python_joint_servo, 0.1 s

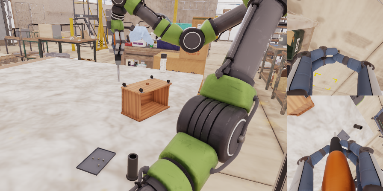R joints -23 50 74 -19 -105 -132, 672 27 413, -17 20 -97, -82 51 25, 18, tips 0 -18 144, 12 19 146, -12 16 146. L joints 75 27 53 -35 -56 -118, 179 795 55, 0 0 -100, -55 84 0, 0, tips 0 4 128, 12 -3 130, -12 -4 130. Torso joints 716. Base. Camera 69 776 565, 48 -80 -35, -85 -53 4
right.servo_j([-0.396, 0.875, 1.294, -0.333, -1.835, -2.295])
right.gripper.move(0.018)
right.move_thumb(0.000, -0.018, 0.144)
right.move_index(0.012, 0.019, 0.146)
right.move_middle(-0.012, 0.016, 0.146)
left.servo_j([1.316, 0.464, 0.922, -0.613, -0.970, -2.058])
left.gripper.move(0.000)
left.move_thumb(0.000, 0.004, 0.128)
left.move_index(0.012, -0.003, 0.130)
left.move_middle(-0.012, -0.004, 0.130)
torso.move(0.716)
base.move(0.000, 0.000, 0.000)

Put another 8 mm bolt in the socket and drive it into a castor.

right.servo_j([-0.405, 0.876, 1.299, -0.339, -1.842, -2.292])
right.gripper.move(0.003)
right.move_thumb(0.000, 0.002, 0.135)
right.move_index(0.012, 0.000, 0.138)
right.move_middle(-0.012, 0.001, 0.140)
left.servo_j([1.322, 0.477, 0.896, -0.614, -0.957, -2.055])
left.move_thumb(0.000, 0.002, 0.126)
left.move_index(0.012, -0.002, 0.129)
left.move_middle(-0.012, -0.002, 0.129)
